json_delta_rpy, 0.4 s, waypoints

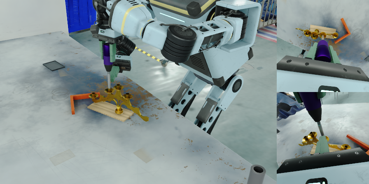R 485 23 896, 69 63 -34, 67 -74 0, 0. L 511 47 1003, 0 0 -100, 34 -94 0, 36. Base. Camera 1000 1012 1442, -48 -73 -48, -84 54 1

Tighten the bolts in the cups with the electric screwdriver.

{"right": {"position": {"x": 0.1, "y": 0.0, "z": -0.1}}, "left": {"position": {"x": -0.1, "y": -0.1, "z": -1.1}, "rotation": {"roll": 0.0, "pitch": 0.2, "yaw": 0.0}, "grip": 0.00}}
